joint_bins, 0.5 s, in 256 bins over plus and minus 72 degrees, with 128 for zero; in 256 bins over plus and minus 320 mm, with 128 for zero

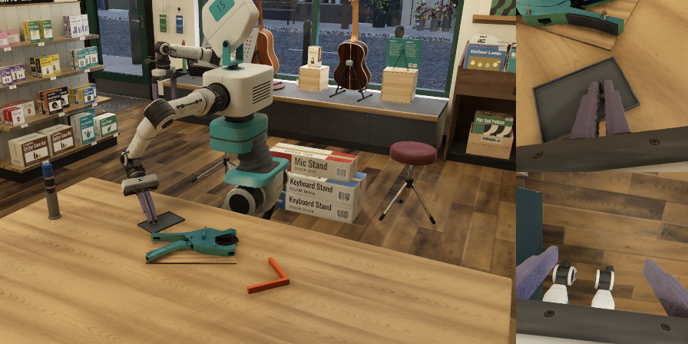R joints 103 19 -84 82 -79 102 -115, 485 -64 268, 0 0 -100, -1 -100 0, 128. L joints 27 97 -73 113 70 -92 -6, 85 585 24, -63 38 -68, 52 86 0, 8. Torso joints 330. Base. Camera -980 1870 868, 41 -83 -37, -89 -45 1

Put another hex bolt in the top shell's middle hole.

128 128 128 128 128 128 128 255 131 153 122 141 132 158 113 0 128 128 128 128
